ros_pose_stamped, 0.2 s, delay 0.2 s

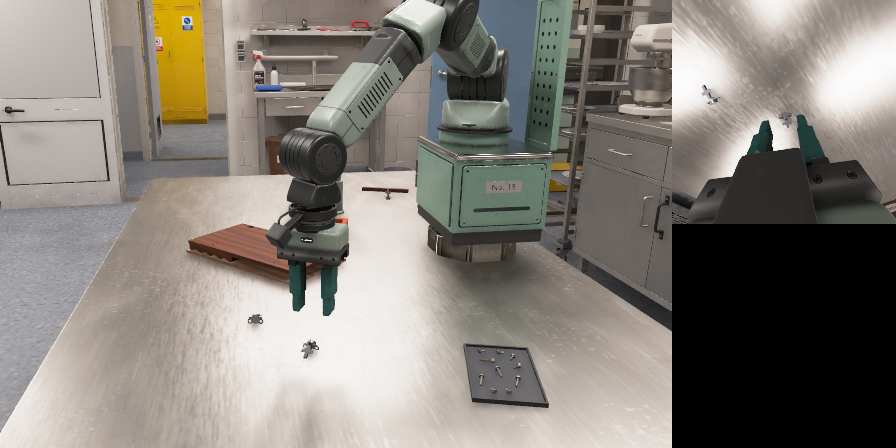R 412 401 72, 0 0 -100, -88 47 0, 36. Camera 513 1210 443, -16 -94 -29, -99 16 0
pose: {position: {x: 0.4122, y: 0.4006, z: 0.0720}, orientation: {x: 0.517, y: -0.856, z: 0.002, w: 0.001}}
gripper: {position: 0.0365}

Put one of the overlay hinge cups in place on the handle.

pose: {position: {x: 0.4177, y: 0.4106, z: 0.0410}, orientation: {x: 0.539, y: -0.843, z: -0.001, w: -0.001}}
